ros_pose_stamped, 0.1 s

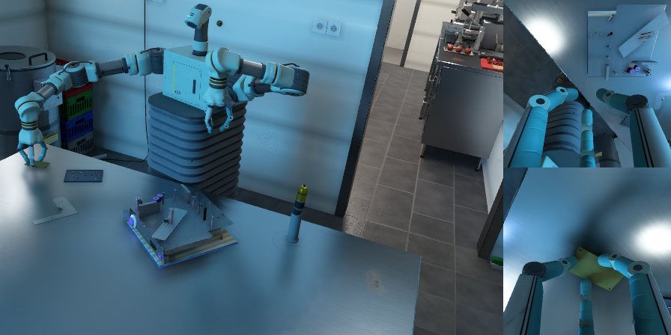R 601 -378 20, 0 0 -100, -44 90 0, 39, tips 0 -25 146, 26 13 146, -25 13 146. L 355 369 358, -1 0 -100, 99 17 -1, 33, tips 0 25 147, 21 -12 147, -21 -12 146. Base. Camera 1609 1340 1025, -75 -48 -46, -58 81 11
right_pose: {position: {x: 0.6011, y: -0.3778, z: 0.0205}, orientation: {x: 0.227, y: -0.974, z: 0.002, w: 0.000}}
right_gripper: {position: 0.0389}
right_thumb: {thumb_x: 0.0000, thumb_y: -0.0254, thumb_z: 0.1456}
right_index: {index_x: 0.0256, index_y: 0.0129, index_z: 0.1459}
right_middle: {middle_x: -0.0253, middle_y: 0.0126, middle_z: 0.1457}
left_pose: {position: {x: 0.3550, y: 0.3686, z: 0.3578}, orientation: {x: -0.644, y: -0.765, z: 0.003, w: 0.003}}
left_gripper: {position: 0.0328}
left_thumb: {thumb_x: 0.0000, thumb_y: 0.0247, thumb_z: 0.1469}
left_index: {index_x: 0.0212, index_y: -0.0120, index_z: 0.1466}
left_middle: {middle_x: -0.0207, middle_y: -0.0123, middle_z: 0.1463}
base: {forward: 0.0000, left: 0.0000, turn_left: 0.000}

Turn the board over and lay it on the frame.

right_pose: {position: {x: 0.6014, y: -0.3778, z: 0.0236}, orientation: {x: 0.227, y: -0.974, z: 0.001, w: 0.000}}
right_gripper: {position: 0.0239}
right_thumb: {thumb_x: 0.0000, thumb_y: -0.0213, thumb_z: 0.1442}
right_index: {index_x: 0.0166, index_y: 0.0099, index_z: 0.1429}
right_middle: {middle_x: -0.0163, middle_y: 0.0097, middle_z: 0.1426}
left_pose: {position: {x: 0.3553, y: 0.3687, z: 0.3577}, orientation: {x: -0.644, y: -0.765, z: 0.002, w: 0.003}}
left_index: {index_x: 0.0213, index_y: -0.0120, index_z: 0.1466}
left_middle: {middle_x: -0.0213, middle_y: -0.0121, middle_z: 0.1459}
base: {forward: 0.0001, left: -0.0002, turn_left: 0.000}
